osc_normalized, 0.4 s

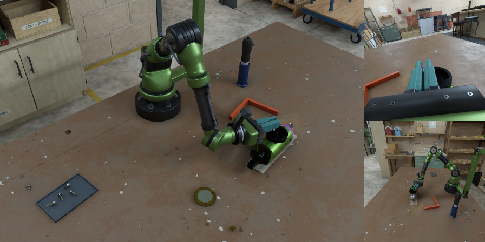R 402 151 107, 26 96 -8, 97 -25 3, 7. Camera 884 -635 871, -58 49 -65, 65 76 0

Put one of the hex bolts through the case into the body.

[0.000, 0.001, -0.016, 0.000, 0.000, 0.000, 1.00]
